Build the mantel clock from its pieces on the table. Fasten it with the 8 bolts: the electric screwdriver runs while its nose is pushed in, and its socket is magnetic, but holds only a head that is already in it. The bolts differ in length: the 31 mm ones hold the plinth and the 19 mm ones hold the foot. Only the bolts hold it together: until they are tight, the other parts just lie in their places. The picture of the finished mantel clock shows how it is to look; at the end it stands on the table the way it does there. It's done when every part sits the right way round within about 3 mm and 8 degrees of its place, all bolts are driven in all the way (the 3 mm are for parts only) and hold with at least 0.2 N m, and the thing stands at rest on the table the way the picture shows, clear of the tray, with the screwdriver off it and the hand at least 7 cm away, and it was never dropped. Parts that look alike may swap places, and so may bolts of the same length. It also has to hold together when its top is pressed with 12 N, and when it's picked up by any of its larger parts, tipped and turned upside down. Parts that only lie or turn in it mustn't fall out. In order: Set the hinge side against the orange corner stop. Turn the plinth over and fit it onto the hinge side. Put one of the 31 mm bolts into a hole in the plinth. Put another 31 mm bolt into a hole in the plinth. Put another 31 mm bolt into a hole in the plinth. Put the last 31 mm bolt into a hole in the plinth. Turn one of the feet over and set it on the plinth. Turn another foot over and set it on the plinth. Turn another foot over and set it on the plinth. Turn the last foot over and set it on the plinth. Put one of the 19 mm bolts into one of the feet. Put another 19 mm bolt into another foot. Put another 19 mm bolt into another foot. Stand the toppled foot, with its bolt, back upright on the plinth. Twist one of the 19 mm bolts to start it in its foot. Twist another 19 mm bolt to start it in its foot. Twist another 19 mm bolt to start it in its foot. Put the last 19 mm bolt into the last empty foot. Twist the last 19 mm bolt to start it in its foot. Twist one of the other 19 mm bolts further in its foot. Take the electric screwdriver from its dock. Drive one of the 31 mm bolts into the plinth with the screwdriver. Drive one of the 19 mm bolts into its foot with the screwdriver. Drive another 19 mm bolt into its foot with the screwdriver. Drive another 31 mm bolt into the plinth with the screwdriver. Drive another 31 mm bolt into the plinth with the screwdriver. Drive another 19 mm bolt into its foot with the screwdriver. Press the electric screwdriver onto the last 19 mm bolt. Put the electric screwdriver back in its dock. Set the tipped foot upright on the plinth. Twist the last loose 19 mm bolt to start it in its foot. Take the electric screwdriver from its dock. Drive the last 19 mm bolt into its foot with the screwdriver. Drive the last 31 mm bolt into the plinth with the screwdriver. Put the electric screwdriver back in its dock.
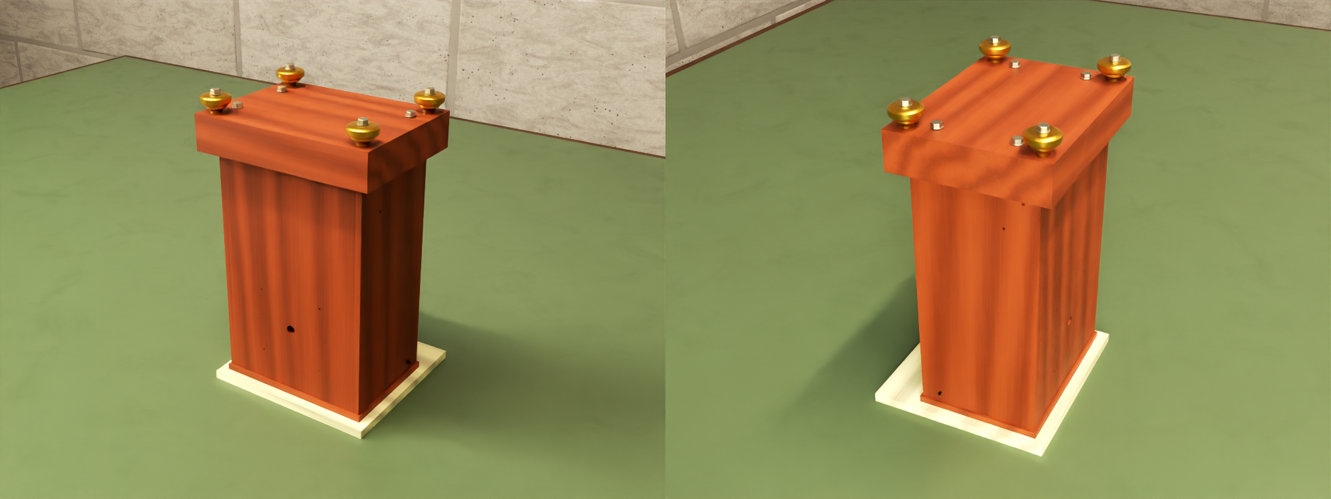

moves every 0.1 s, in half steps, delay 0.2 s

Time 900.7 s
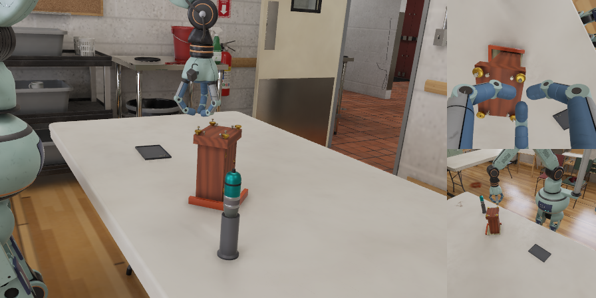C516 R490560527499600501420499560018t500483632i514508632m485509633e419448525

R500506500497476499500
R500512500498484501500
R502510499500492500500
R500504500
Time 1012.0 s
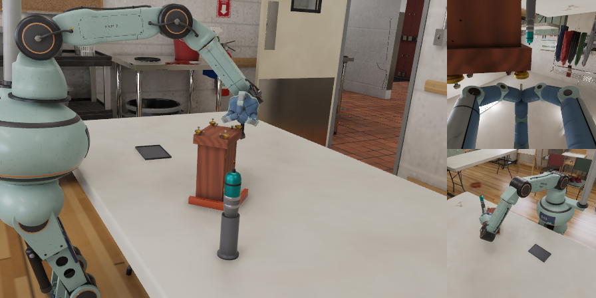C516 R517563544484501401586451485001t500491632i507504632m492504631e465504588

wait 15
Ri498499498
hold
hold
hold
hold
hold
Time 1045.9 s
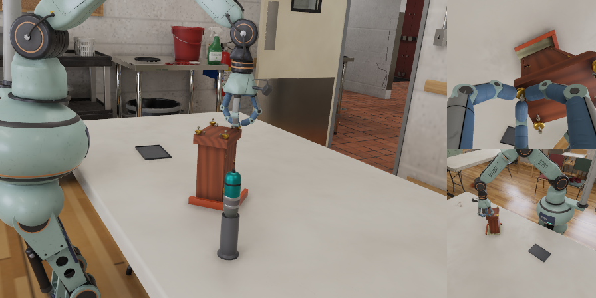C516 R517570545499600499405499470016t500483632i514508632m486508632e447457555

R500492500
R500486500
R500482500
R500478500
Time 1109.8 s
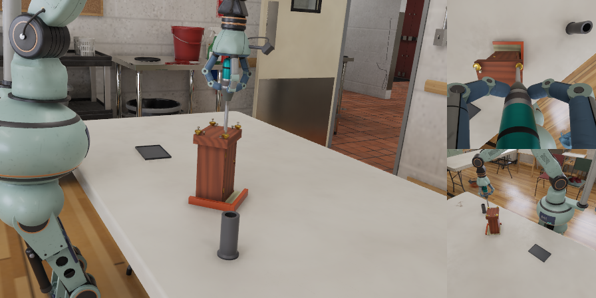C516 R508542518497600499425497434028t500475632i516508631m479509631e434446546

Ri491497496m519486485
Rm518486485
Ri491497496
Rm518486486
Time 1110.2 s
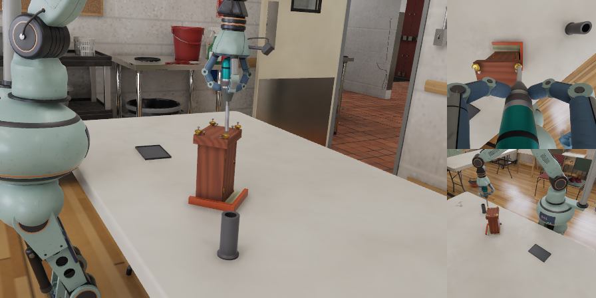C516 R508543518497600498425497434028t500476631i516508630m479510630e434446546

Ri492498497
Rt500510495
hold
R500506500t500511495m518487487
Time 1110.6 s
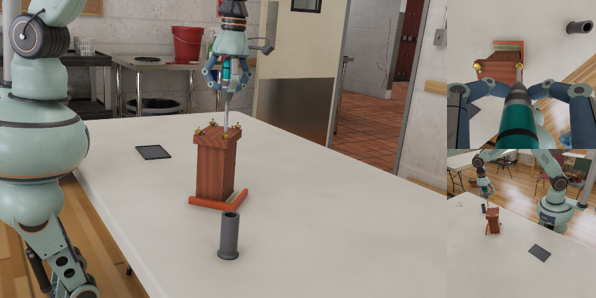C516 R508543518497600499425497434028t500475631i516508631m479510630e434446545

R500506500i493498497
R500506500m517487487
R500506500
hold
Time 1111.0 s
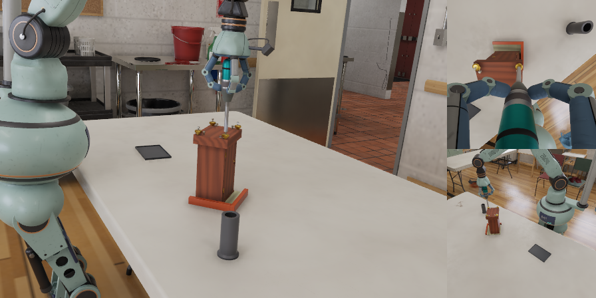C516 R508543518497600499425497434028t500475632i516508631m479509630e434446545

R500506500
hold
R500506500
R500508500
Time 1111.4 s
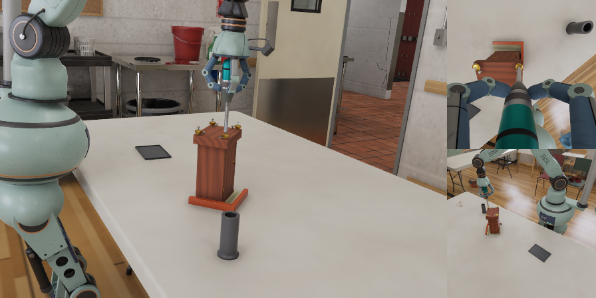C516 R508543518497600499425497434028t500475632i516508631m479509630e434446545

hold
hold
hold
hold
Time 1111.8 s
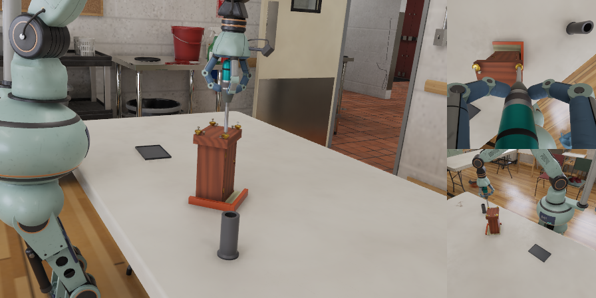C516 R508544518497600499425497434028t500475632i516508631m479509630e434446545

hold
hold
hold
R500508500
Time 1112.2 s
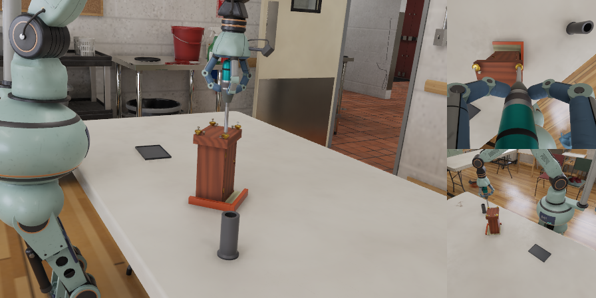C516 R508544518497600499425497434028t500475632i516508631m479509630e434446545

hold
hold
hold
hold
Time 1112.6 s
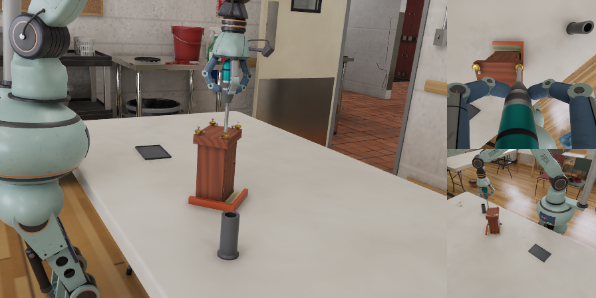C516 R508544518497600499425497434028t500475632i516508631m479509630e434447545

hold
hold
hold
R500508500
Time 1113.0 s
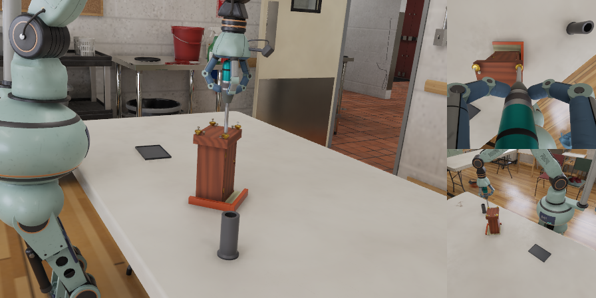C516 R508544518497600499425497434028t500475632i516508631m479509630e434447545

Rt500511494
hold
hold
hold
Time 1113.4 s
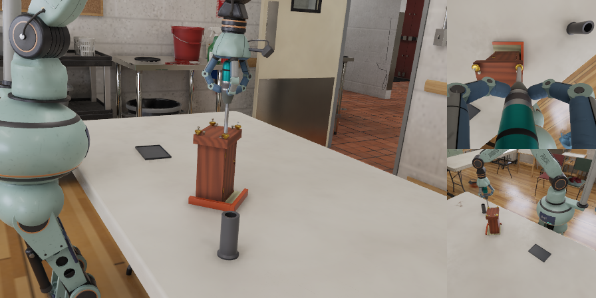C516 R508544518497600499425497434028t500475632i516508631m479509630e434447545

hold
hold
hold
hold
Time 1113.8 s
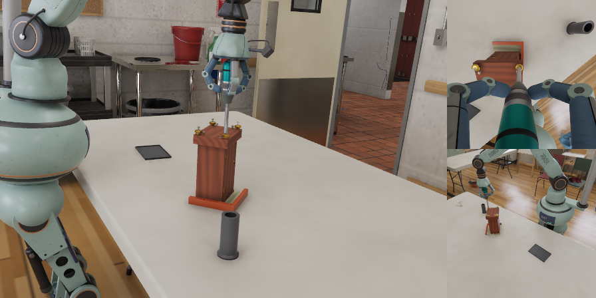C516 R508544518497600499425497434028t500475632i516508631m479509630e434447545

hold
hold
hold
R499508498
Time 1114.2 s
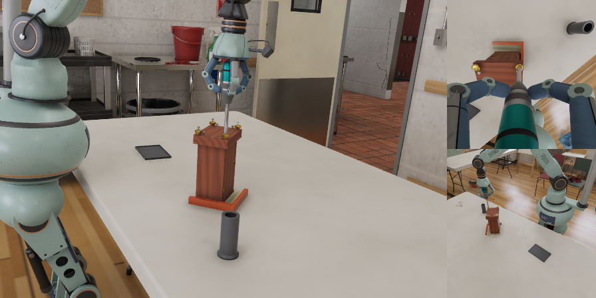C516 R508544518497600499425497434028t500475632i516508631m479509630e434447545

hold
hold
Rt500512494
hold
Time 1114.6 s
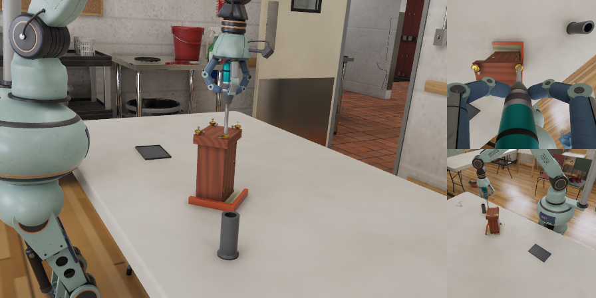C516 R508544518497600499425497434028t500475632i516508631m479509630e434447545

hold
hold
R498508501
hold
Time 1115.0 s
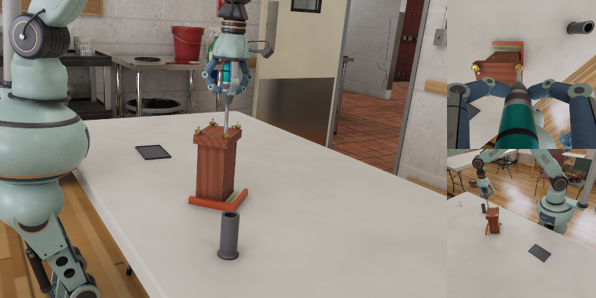C516 R508544518497600499425497434028t500475632i516508631m479509630e434447545

R500506500
hold
hold
hold
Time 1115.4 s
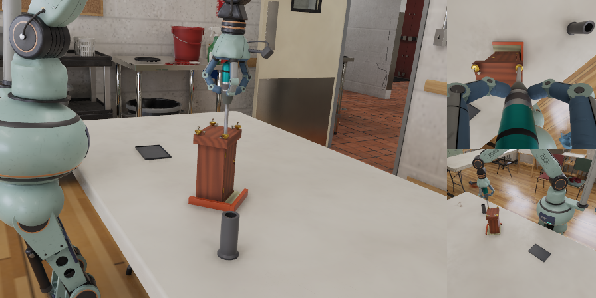C516 R508545518497600499425497434028t500475632i516508631m479509630e434447545

hold
hold
hold
hold
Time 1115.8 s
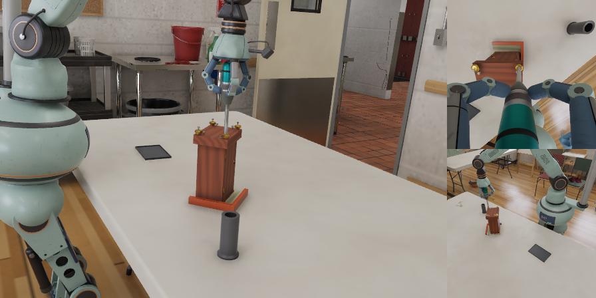C516 R508545518497600499425497434028t500475632i516508631m479509630e435447545

R500508500m514483486
Rt500511494i488502496m512483487
Rt500511495i490500496m513485488
hold
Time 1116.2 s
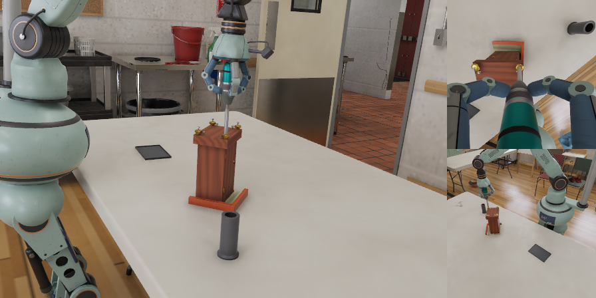C516 R508545518497600499425497434028t500475632i518508631m482511630e435447545

Rt500511494i491498496
hold
hold
R500508500
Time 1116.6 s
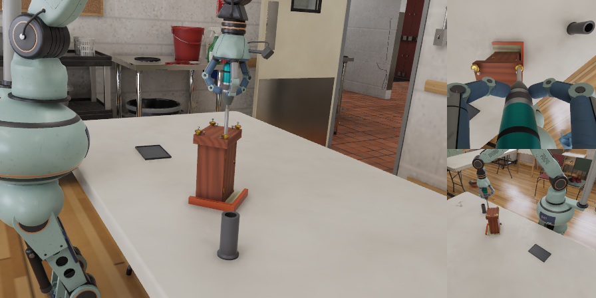C516 R508545518497600499425497434028t500475632i518509631m481510630e435447545

hold
hold
hold
hold
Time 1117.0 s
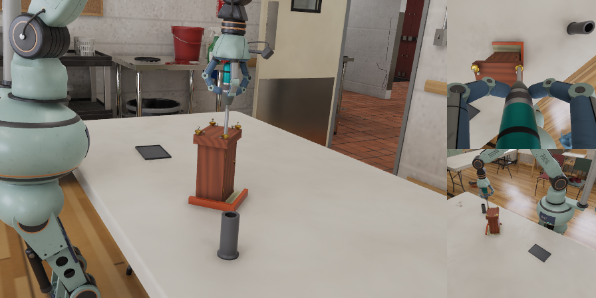C516 R508545518497600499425497434028t500475632i517509631m481510630e435447545

Rm514485488
hold
hold
hold
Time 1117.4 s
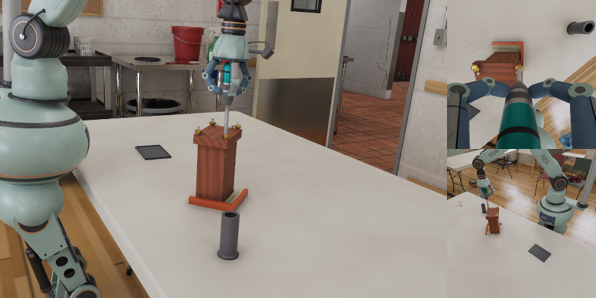C516 R508545518497600499425497434028t500475632i517509631m481510630e435447545

hold
hold
R498504501499502498500
R494500501498502496500
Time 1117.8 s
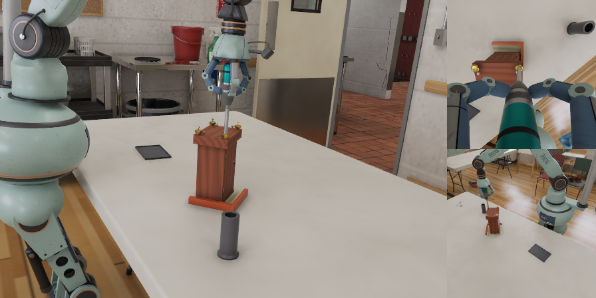C516 R508545518497600499425497434028t500475632i517509631m481510630e435447545

R485500504496500486500
R473504507493500473500t500511495
R465506509492500466500m514485489
R465506509491500465500i491498495
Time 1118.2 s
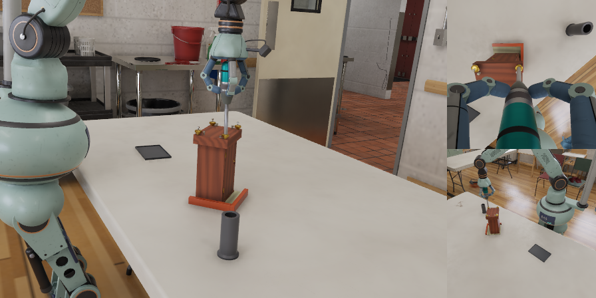C516 R506545519505600496424501435028t500475632i517509631m481510630e427441548

R466506508491500465500t500510495m514486489
R469506509492500466500
R476500506493500475500t500511495
R488490503495500489500t500512494
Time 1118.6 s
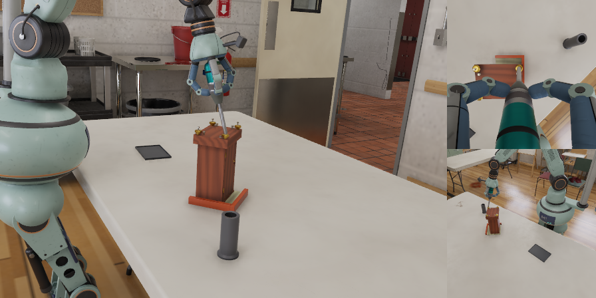C516 R499545521531594490427517434028t500475632i517509631m480510631e413433552

R500484500500500500500t500511494i492498496m514487489
R508480499502500510500
R513472499505500517500
R512468502505500522500
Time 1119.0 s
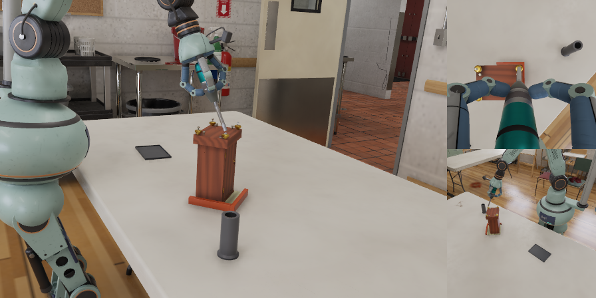C516 R498543521538592488428521434028t500475632i517509631m480509631e411432553

R507474510507500527500m513487490
R501484522509500531500
R498492525509500531500
R496494526508500529500t500510494
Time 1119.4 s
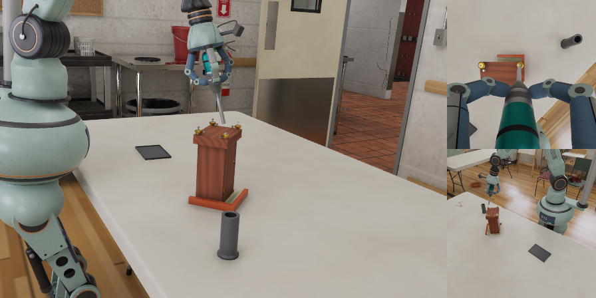C516 R499538523520598492425510434028t500475632i517509632m480509631e416434553

R496496521506500524500m513488490
R498498516504500520500
R498498510503500512500i493498496
hold
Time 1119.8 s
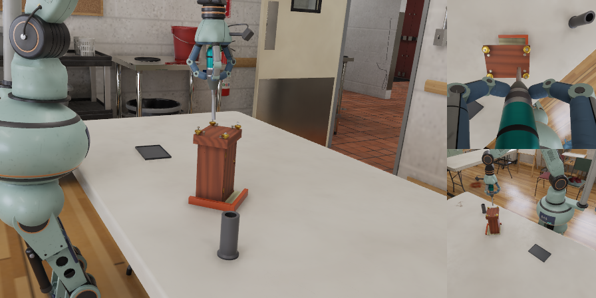C516 R498537528500600497424499435028t500475632i517509632m480509631e423438552

hold
hold
hold
hold
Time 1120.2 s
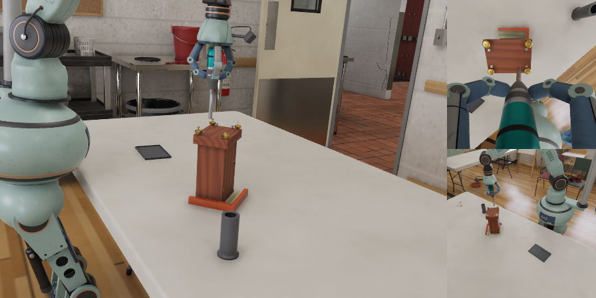C516 R498537529497600498424497435028t500475632i517509632m480509631e423438552

hold
hold
hold
hold
hold
hold
hold
Ri493497495
hold
hold
Ri493497496
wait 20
Rm513488491
hold
hold
hold
hold
hold
hold
hold
hold
hold
hold
Rt500510495
hold
hold
R497498499t500510494
R491498495i493496495
R483498490
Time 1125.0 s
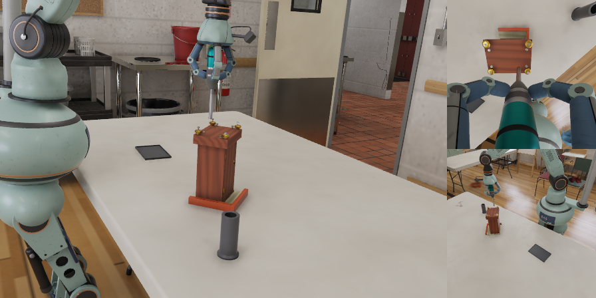C516 R497537529497600498424497435029t500474632i517509632m480509631e423438552

R477500486
R474502485
R477502488
R483502492
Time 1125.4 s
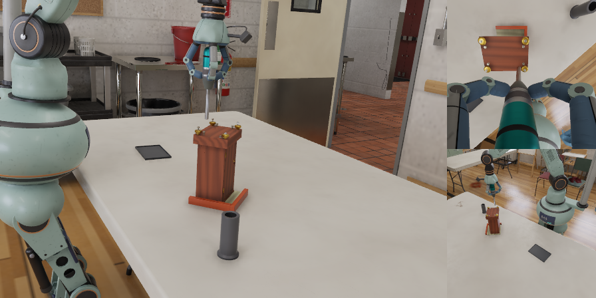C516 R494537526497600498424497435028t500474632i517508632m480509631e420436551

R489502494
R494504496
R499506498
R500506500
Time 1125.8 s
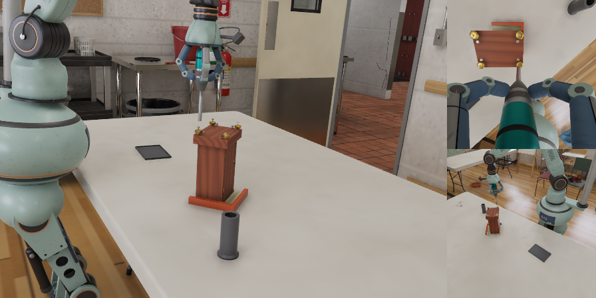C516 R490538525497600498424497435028t500474632i517508632m480509631e419436551

R501506502
R500506500
R500506500
R500506500
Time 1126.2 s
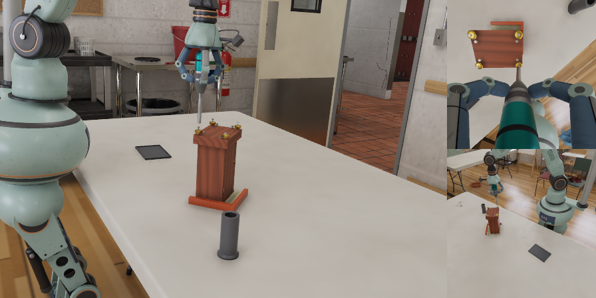C516 R490540525497600498424497435028t500474632i517508632m480509631e420436551

R500508500
R500508500
R498508501
R498510501
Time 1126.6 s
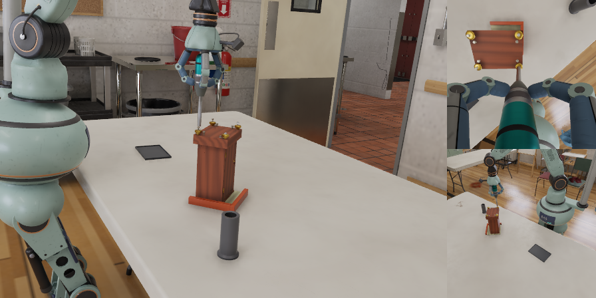C516 R490542525497600498424497435028t500474632i517508631m480509631e420437551

Rt500511494m514488489
Rt500512494i492496495m514487489
Rm515487489
R500506500i491496495m514487490
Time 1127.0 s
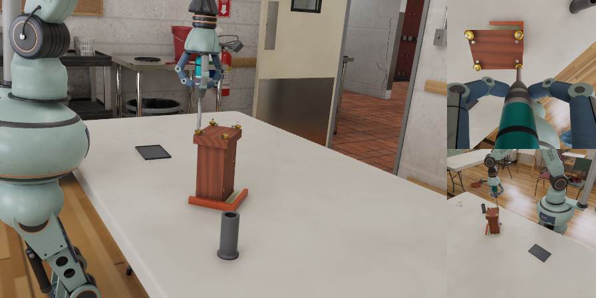C516 R490543525497600498424497435028t500474632i517508631m481509630e421437551

hold
hold
hold
R500506500
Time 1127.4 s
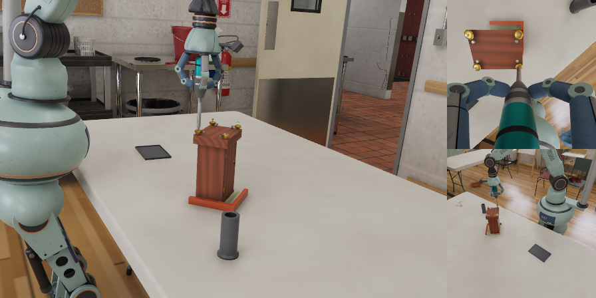C516 R490543525497600498424497435028t500474632i517508631m480509631e421437551

hold
Rt500511494i492497495m513487490
hold
R500506500
